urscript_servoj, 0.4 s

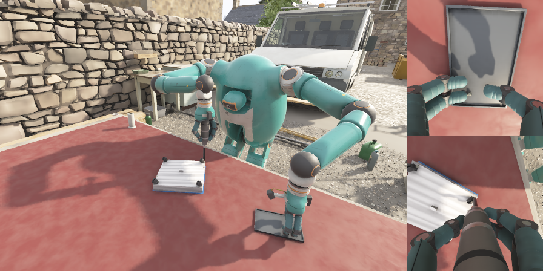R joints 93 35 -63 108 84 -98 -67, 398 0 918, -1 1 -100, -92 39 2, 24, tips 0 -21 145, 12 21 146, -12 19 146. L joints 63 74 -59 82 -96 74 -136, 507 424 774, 0 0 -100, -93 -37 0, 22, tips 0 20 129, 12 -19 131, -12 -19 131. Torso joints 447. Base. Camera 1048 486 1312, -72 -55 -43, -61 79 2
servoj([1.6154, 0.6080, -1.0943, 1.8781, 1.4730, -1.7167, -1.1672]) # right
rq_move(206) # right
set_thumb([0.000, -0.021, 0.145]) # right
set_index([0.012, 0.021, 0.146]) # right
set_middle([-0.012, 0.019, 0.146]) # right
servoj([1.1057, 1.2846, -1.0344, 1.4303, -1.6736, 1.2842, -2.3716]) # left
rq_move(211) # left
set_thumb([0.000, 0.020, 0.129]) # left
set_index([0.012, -0.019, 0.131]) # left
set_middle([-0.012, -0.019, 0.131]) # left
set_torso([0.447])
set_base([0.000, 0.000, 0.0000])

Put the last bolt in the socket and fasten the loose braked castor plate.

servoj([1.6164, 0.6082, -1.0931, 1.8781, 1.4750, -1.7180, -1.1669]) # right
rq_move(237) # right
set_thumb([0.000, 0.001, 0.135]) # right
set_index([0.012, 0.000, 0.138]) # right
set_middle([-0.012, 0.005, 0.141]) # right
servoj([1.1316, 1.2912, -1.0259, 1.4215, -1.6594, 1.3170, -2.3820]) # left
